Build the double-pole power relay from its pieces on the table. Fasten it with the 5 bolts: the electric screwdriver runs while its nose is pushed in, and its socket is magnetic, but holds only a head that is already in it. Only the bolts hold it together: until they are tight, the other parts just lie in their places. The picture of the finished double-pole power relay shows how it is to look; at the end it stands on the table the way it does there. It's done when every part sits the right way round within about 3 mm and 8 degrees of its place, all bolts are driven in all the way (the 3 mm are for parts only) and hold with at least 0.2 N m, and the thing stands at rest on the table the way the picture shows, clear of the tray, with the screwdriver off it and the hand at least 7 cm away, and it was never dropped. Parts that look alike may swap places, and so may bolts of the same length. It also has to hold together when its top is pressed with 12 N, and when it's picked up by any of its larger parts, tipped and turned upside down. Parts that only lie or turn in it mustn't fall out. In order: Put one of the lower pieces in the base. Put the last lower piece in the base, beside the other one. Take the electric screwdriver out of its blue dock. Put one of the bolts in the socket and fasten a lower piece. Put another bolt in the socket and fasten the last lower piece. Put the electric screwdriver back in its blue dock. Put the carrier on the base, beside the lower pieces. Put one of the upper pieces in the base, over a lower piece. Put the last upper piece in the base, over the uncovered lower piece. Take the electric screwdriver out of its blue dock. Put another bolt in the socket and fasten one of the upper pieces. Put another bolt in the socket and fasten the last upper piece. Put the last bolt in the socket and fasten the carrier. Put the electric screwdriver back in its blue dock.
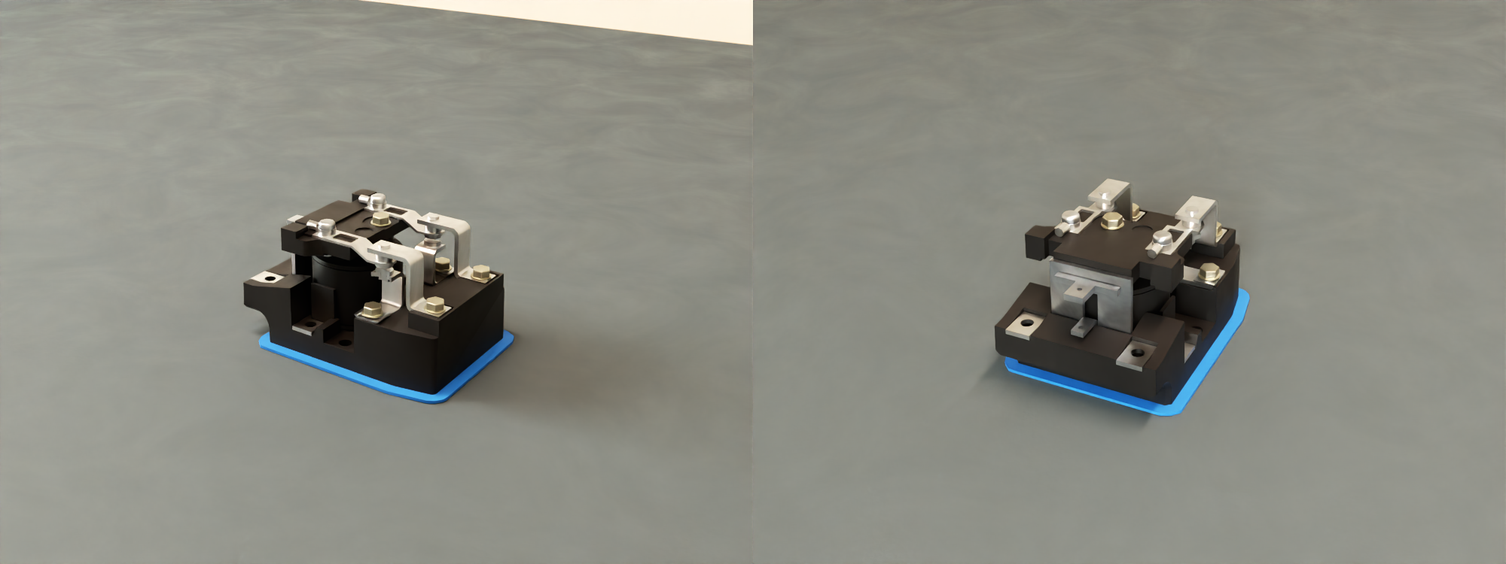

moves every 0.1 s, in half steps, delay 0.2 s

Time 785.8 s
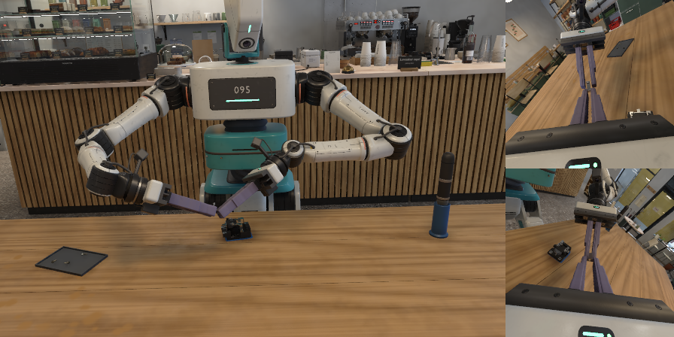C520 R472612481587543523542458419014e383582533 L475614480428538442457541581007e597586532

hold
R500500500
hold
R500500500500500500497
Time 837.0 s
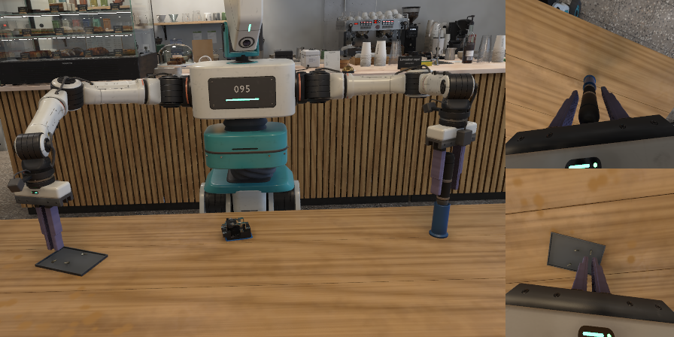C520 R369634479501600500403501525009e362546552 L621611497498600500587501549056e627551572

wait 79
L500500500500500500460
R497504499506500498500 L499500498500500500460
R497508497513502495500 L499500496500500500460
R498514494525504493500
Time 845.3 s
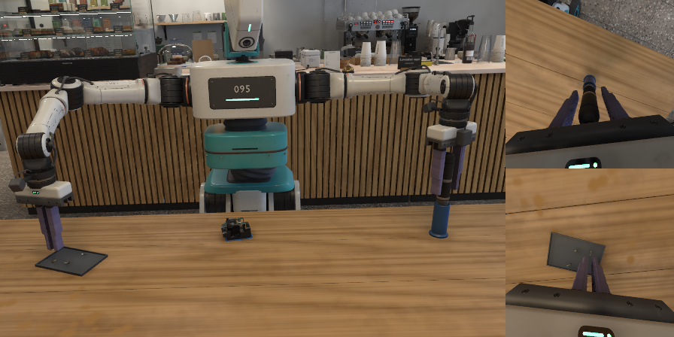C520 R369634479500600500403500524009e362546552 L621611497498600500587501549056e627551572

R501518496533504491500 L500500500500500500460
R503518497533504491500 L498502501500500500490
R499518498530504494500 L498502501500500500490
R500518500520502495500 L498502501500500500490
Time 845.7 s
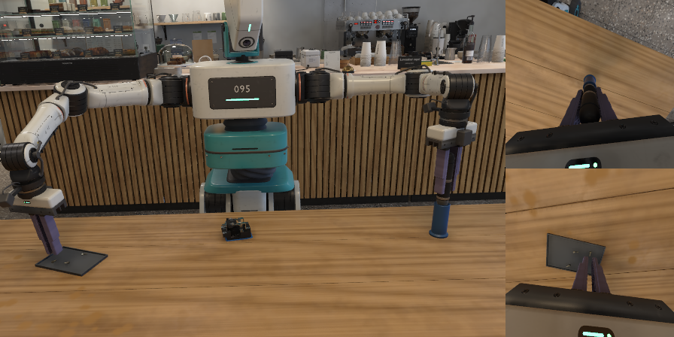C520 R369637478506598517404501527009e370549539 L620611497499600500587501549030e627551571

R501516502508500499500
R499510503503500501500
R498504501501500502503
R498502501500500500503
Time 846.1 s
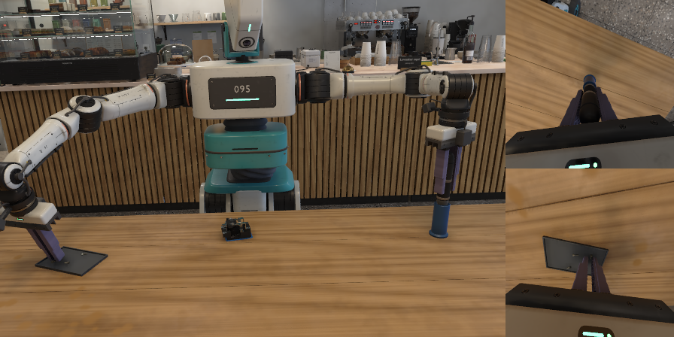C520 R370640478510594532404501528009e382557527 L620611497499600500587501549030e627551571

R498502501500500500503
R498502501500500500496
hold
hold
